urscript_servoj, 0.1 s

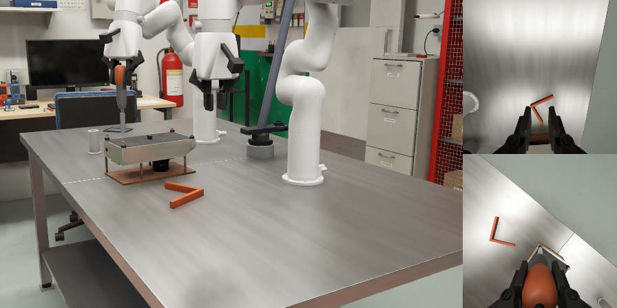R joints -3 35 65 80 -37 69 22, 542 101 320, 23 19 -95, 64 -77 0, 34. L joints 5 -15 -23 121 -6 73 -106, 441 481 290, 0 0 -100, 100 0 0, 25. Camera 983 1499 439, -48 -84 -23, -87 50 0
servoj([-0.0609, 0.6027, 1.1425, 1.3898, -0.6526, 1.2021, 0.3824]) # right
rq_move(157) # right
servoj([0.0811, -0.2588, -0.4080, 2.1079, -0.1111, 1.2707, -1.8551]) # left
rq_move(183) # left

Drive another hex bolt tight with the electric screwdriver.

servoj([-0.0612, 0.6025, 1.1431, 1.3891, -0.6519, 1.2033, 0.3817]) # right
rq_move(254) # right
servoj([0.0811, -0.2571, -0.4078, 2.1058, -0.1112, 1.2732, -1.8539]) # left
